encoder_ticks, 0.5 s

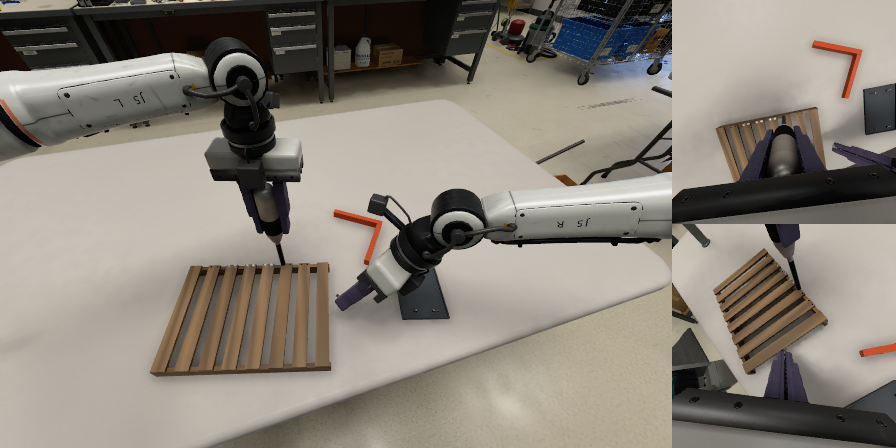R joints 91 38 -112 114 -86 40 20, 380 -10 69, -3 53 -85, 75 -55 -36, 2. L joints 94 30 -91 92 -85 91 62, 481 126 164, -2 0 -100, 0 -100 0, 36. Torso joints 333. Base. Head 1 48. Camera 148 2 540, 67 2 -74, 2 -100 0
3081,2476,774,3341,1075,2500,2278,2,3122,2393,1009,3095,1079,3088,2749,36,333,0,0,2048,2063,2595

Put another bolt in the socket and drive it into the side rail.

3042,2457,784,3379,992,2444,1950,0,3114,2394,1005,3097,1073,3079,2748,26,335,0,0,2048,2063,2595
